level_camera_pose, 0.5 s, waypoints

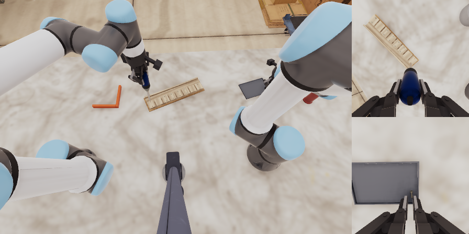R 494 802 538, 0 100 0, 95 0 30, 10. L -134 605 454, 5 100 0, -34 1 -94, 36. Camera 841, 0 91 41, 100 0 0
R623701385500600500595500530010 L466651364505600500466501406036

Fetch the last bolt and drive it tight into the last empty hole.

R623702385499600500595501531010 L466652364505600500466501406026
